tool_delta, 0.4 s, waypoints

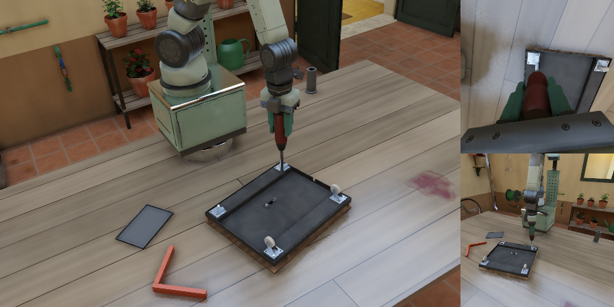R 82 679 1042, 0 100 0, 86 -1 -51, 35. Camera 869, -5 58 81, 100 9 0

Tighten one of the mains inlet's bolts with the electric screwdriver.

R479507466500500500465
